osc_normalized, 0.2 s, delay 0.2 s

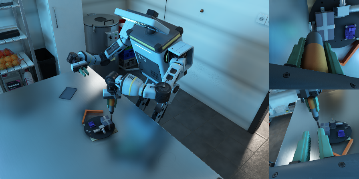R 530 -175 255, 0 98 -19, 100 0 0, 16. L 525 139 174, 5 1 -100, 87 -50 3, 34. Base. Camera 1127 1029 1113, -53 -60 -60, -77 64 5

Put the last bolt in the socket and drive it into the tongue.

[0.000, 0.000, 0.000, 0.000, 0.000, 0.000, 0.72, -0.001, 0.000, -0.013, 0.000, 0.000, 0.000, 1.00, 0.000, 0.000, 0.000]
